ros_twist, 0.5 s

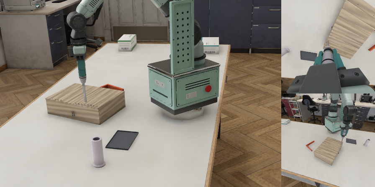R 169 416 245, 0 0 -100, 91 -42 1, 32. Camera -1368 1002 772, 81 -46 -37, -51 -86 -5

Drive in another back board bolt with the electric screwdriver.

twist: {linear: {x: -0.008, y: -0.006, z: -0.012}, angular: {x: 0.00, y: 0.00, z: 0.00}}
gripper: {position: 0.000}
